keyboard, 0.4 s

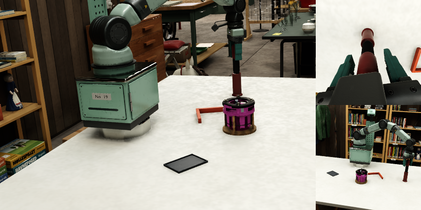R 310 423 2047, 0 100 0, 13 0 -99, 62. Camera 603, -2 29 96, 100 8 0

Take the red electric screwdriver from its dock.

> a1 f3 x40
